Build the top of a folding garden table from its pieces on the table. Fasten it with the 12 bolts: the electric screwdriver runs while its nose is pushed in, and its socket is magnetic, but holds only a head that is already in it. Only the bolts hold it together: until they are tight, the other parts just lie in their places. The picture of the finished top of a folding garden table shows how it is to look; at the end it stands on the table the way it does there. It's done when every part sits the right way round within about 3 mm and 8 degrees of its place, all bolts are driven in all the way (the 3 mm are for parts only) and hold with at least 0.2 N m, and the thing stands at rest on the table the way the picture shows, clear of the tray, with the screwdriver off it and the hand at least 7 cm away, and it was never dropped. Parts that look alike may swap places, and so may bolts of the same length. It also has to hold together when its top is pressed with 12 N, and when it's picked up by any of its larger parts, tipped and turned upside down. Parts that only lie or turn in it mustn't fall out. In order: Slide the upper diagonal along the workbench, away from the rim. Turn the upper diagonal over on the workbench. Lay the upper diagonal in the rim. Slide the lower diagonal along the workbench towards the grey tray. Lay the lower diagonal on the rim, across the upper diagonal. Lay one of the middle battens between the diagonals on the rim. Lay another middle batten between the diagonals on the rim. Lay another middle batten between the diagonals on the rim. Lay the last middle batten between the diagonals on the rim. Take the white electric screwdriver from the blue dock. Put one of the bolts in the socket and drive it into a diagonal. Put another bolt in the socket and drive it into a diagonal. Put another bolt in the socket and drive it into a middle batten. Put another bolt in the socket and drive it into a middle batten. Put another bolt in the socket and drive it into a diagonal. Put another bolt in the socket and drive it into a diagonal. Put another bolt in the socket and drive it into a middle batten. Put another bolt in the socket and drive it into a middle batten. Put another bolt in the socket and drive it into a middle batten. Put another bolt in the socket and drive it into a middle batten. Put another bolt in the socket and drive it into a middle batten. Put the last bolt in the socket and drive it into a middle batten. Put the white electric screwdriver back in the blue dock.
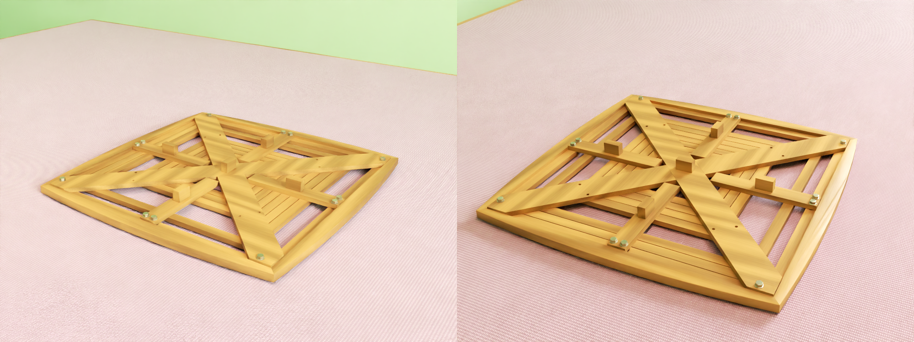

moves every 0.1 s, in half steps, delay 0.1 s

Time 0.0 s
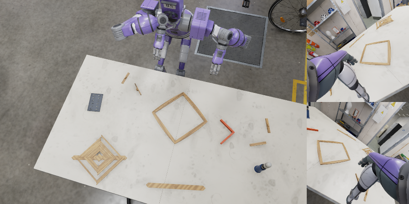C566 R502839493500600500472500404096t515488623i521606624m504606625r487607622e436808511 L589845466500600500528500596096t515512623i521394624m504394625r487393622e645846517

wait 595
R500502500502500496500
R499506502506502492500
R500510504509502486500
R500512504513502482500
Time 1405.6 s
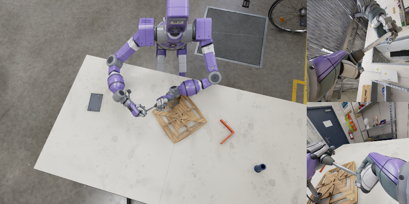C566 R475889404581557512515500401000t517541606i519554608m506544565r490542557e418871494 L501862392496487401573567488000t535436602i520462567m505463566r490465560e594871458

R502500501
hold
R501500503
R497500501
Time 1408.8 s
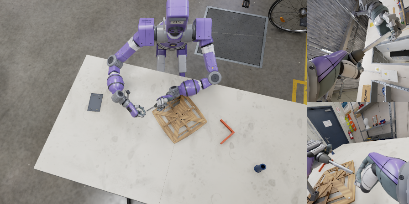C566 R473891404581557512515500401000t518542605i519552608m506544565r490542557e418872495 L502862392496487401573567488000t535436602i520462567m505463566r490465560e594871458

hold
hold
hold
Lm500491495
hold
Lr499492494
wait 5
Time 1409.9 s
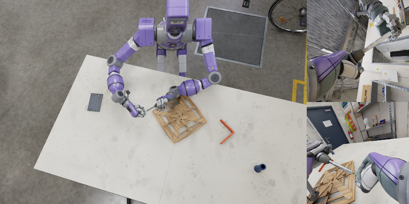C566 R473891404581557512515500401000t518542605i519552608m506544565r490542557e418872495 L502862392496487401573567488000t535436602i520462567m505463566r490465560e594871458

hold
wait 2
Rt500501499m500500501r500500501 L505496503503500499500
Rt500499500i500500499m500500502r500499503 L515488505502498496500
R498502499t500496501i500503500m500500507r500498506 L525484512503492493500
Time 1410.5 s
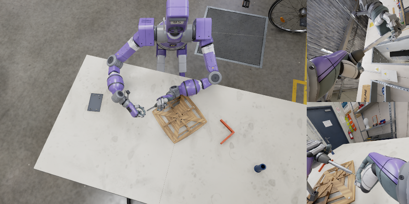C566 R473891404581557512515500401000t518542605i519552607m506544565r490542559e418872495 L503861393496487401574566489000t535436602i520462567m505463566r490465560e596870458

R494506499t500494501i499505500m500500505r500498507 L525494523506484483500e522494504
R489510504498498504500 L521506530509480476500
R488510512498496508500m500500502r500500503 L518512531510478474500
R490510517498494513500m500500502 L520512532510476474500
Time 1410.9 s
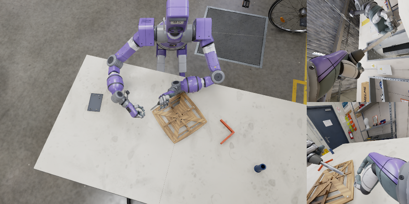C566 R471893405579559513517499401000t517537606i518557608m507544571r490540565e417871495 L508862398508492401584554502000t535436602i520462567m505463566r490465560e600870459

R490510522497492516500m500500502 L524512534510476474500
R488510525496490518500m500500502 L524512534513476473500m500492495
R484508528496490518500m500500502 L524512534515476474500e495498497
R486508529495490520500 L521510534517476475500
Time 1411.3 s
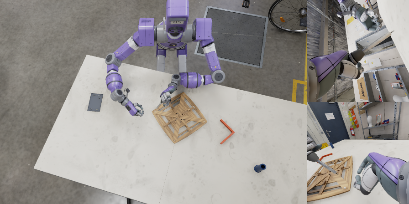C566 R469895409572568516522499402000t517536606i518558608m507544573r490540566e415870497 L513864404522496402591538518000t535436602i520462567m505463566r490465560e600871460

R486508529495490520500 L522508533516476476500
R487508527496490518500 L520512532516476476500
R488508525497490516500 L523512531518474475500
R490508522496492513500 L523512531517474477500
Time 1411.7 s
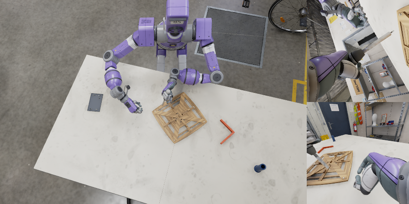C566 R466897415560578518529500404000t517536606i518558608m507544574r490540566e411865501 L519867412539502408591516539000t535436602i520462567m506463566r490465560e596872460

R490506517497494512500 L522510533519476478500
R493504510498496508500 L518514531518478480500
R497502505500498504500 L516522523516480485500i500492490
L511532514511486492500e483512503
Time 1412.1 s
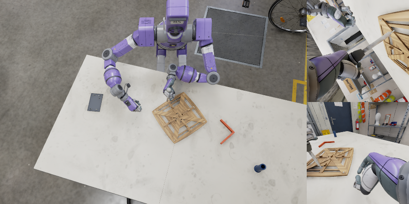C566 R464899418554582519532500405000t517536606i518558608m507544574r490540566e410864503 L524870418552505415585499552000t535436602i520462567m506463566r490465560e592874459

L504536506
L499530502r500492493
L500516500
L500504500
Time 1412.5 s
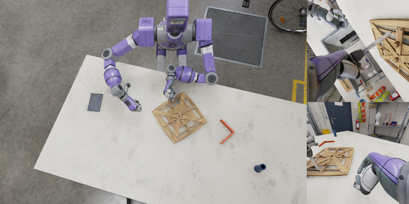C566 R464899418554582519532500405000t517536606i518558608m507544574r490540566e410863503 L525877419556506417583495556000t535436602i520462566m506463566r491465560e590877461

Lm500492494
hold
Li501492491
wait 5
Lr499492494
hold
Lm500492495
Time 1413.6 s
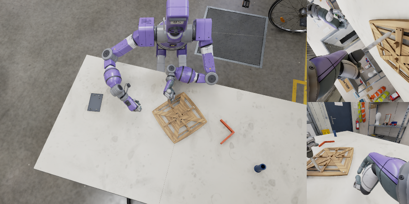C566 R464899418554582519532500405000t517536606i518558608m507544574r490540566e410863503 L525877419556506417583495556000t535436602i520462566m506463566r490465560e590877461

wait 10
Lm499491495
hold
hold
hold
hold
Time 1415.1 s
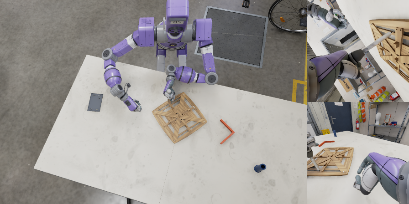C566 R464899418554582519532500405000t517536606i518558608m507544574r490540566e410863503 L525877419556506417583495556000t535436602i520462567m505462566r490465560e590877461

Lm500492495
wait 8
Lm501492494
hold
hold
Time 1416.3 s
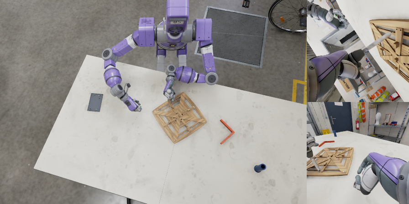C566 R464899418554582519532500405000t517536606i518558608m507544574r490540566e410863503 L525877419556506417583495556000t535436602i520462567m506463566r490465560e590877461

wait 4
Lm499492495
hold
Lr500493493
hold
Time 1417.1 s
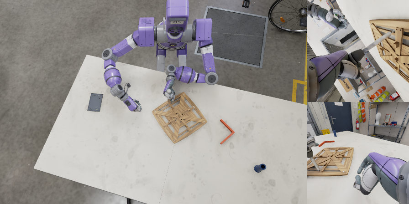C566 R464899418554582519532500405000t517536606i518558608m507544574r490540566e410863503 L525877419556506417583495556000t535436602i520462566m505463566r491465560e590877461

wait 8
Lm500492495
hold
hold
Lr499492494
hold
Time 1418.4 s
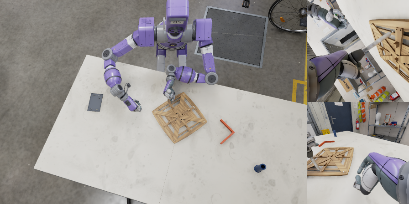C566 R464899418554582519532500405000t517536606i518558608m507544574r490540566e410863503 L525877419556506417583495556000t535436602i520462567m505463566r491465560e590877461

hold
L500502500
L501506498
L502508496
